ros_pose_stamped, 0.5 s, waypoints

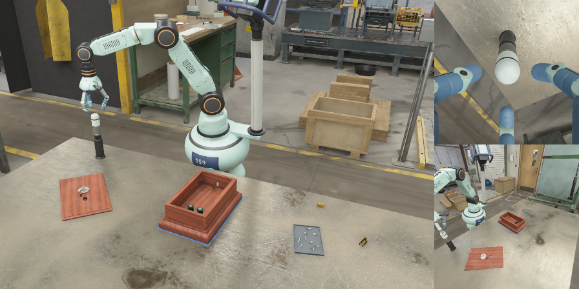R 263 -444 253, -1 0 -100, 50 -87 -1, 61, tips 0 -39 147, 34 19 147, -33 19 147. Base. Camera 1560 698 907, -82 -34 -45, -39 92 2
pose: {position: {x: 0.2634, y: -0.4440, z: 0.2532}, orientation: {x: -0.966, y: -0.257, z: 0.002, w: 0.003}}
gripper: {position: 0.0615}
thumb: {thumb_x: 0.0000, thumb_y: -0.0388, thumb_z: 0.1466}
index: {index_x: 0.0336, index_y: 0.0194, index_z: 0.1468}
middle: {middle_x: -0.0334, middle_y: 0.0193, middle_z: 0.1469}
base: {forward: 0.0000, left: 0.0000, turn_left: 0.000}

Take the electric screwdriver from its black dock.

pose: {position: {x: 0.2618, y: -0.4473, z: 0.1357}, orientation: {x: -0.966, y: -0.257, z: 0.004, w: -0.001}}
gripper: {position: 0.0618}
thumb: {thumb_x: 0.0000, thumb_y: -0.0387, thumb_z: 0.1466}
index: {index_x: 0.0339, index_y: 0.0197, index_z: 0.1469}
middle: {middle_x: -0.0337, middle_y: 0.0196, middle_z: 0.1470}
